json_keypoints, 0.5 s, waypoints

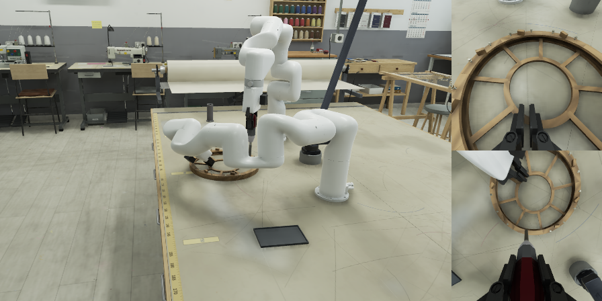R 320 90 228, 2 -1 -100, -56 -83 0, 32. L 481 5 34, -62 -36 -70, -50 87 0, 7. Camera 728 1462 645, -20 -91 -35, -98 21 2
{"right": {"points": [318.4, 91.0, 347.9, 334.8, 111.0, 227.9, 305.6, 68.4, 227.9]}, "left": {"points": [554.4, 47.9, 118.5, 473.8, 16.8, 34.0, 487.3, -6.7, 34.1]}}

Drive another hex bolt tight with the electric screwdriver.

{"right": {"points": [268.7, 37.4, 346.8, 275.8, 43.9, 226.8, 264.6, 27.4, 226.9]}, "left": {"points": [553.1, 48.3, 111.0, 472.5, 18.4, 26.1, 486.6, -6.2, 26.1]}}
